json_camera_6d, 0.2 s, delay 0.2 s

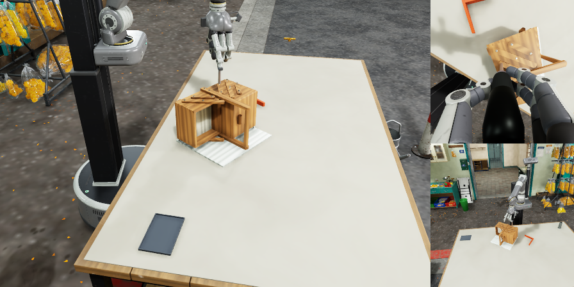R 7 -340 1507, -1 85 53, 42 49 -77, 18, tips 0 -23 175, 30 16 178, 0 18 177, -30 95 176. Base. Camera 855, 0 -84 -55
{"arm": {"position": [0.007, -0.340, 1.507], "rotation": [0.908, -0.216, 0.359, 0.419, 0.489, -0.765], "gripper": 0.018, "thumb": [0.000, -0.023, 0.175], "index": [0.030, 0.016, 0.178], "middle": [0.000, 0.018, 0.177], "ring": [-0.030, 0.095, 0.176]}, "base": [0.000, 0.000, 0.000]}

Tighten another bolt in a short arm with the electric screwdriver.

{"arm": {"position": [0.007, -0.336, 1.510], "rotation": [0.908, -0.216, 0.359, 0.419, 0.490, -0.764], "gripper": 0.003, "thumb": [0.000, -0.001, 0.166], "index": [0.030, -0.002, 0.170], "middle": [0.000, 0.003, 0.171], "ring": [-0.030, 0.094, 0.176]}, "base": [0.000, 0.000, 0.000]}
